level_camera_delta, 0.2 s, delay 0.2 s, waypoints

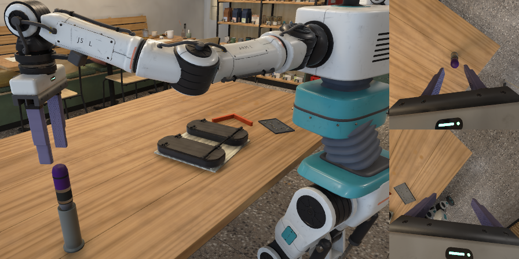R 733 282 1379, 0 100 0, 98 0 -19, 112. L -293 308 599, -1 100 0, -3 0 -100, 62. Base. Camera 565, 0 40 92, 100 0 0

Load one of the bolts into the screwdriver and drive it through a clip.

R500500500500500500500 L507596497500500500500 B500500500
